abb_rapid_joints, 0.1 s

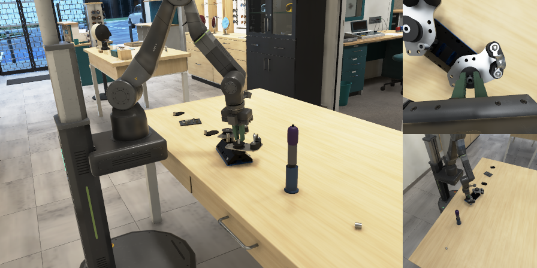R joints 31 42 99 16 34 -74, 424 -251 107, 15 9 -98, 50 -86 0, 14. Torso joints 480. Base. Camera -254 -1373 619, 39 85 -35, 90 -44 -7
MoveAbsJ [31.1,42.2,99.5,16.1,34.3,-74.0], vmax, fine, tool0;
g_MoveTo 13.9;
Set_torso [479.7];
Set_base [0.0,0.0,0.0];

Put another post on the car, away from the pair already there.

MoveAbsJ [30.9,42.3,99.4,16.2,34.2,-74.0], vmax, fine, tool0;
g_MoveTo 0.0;
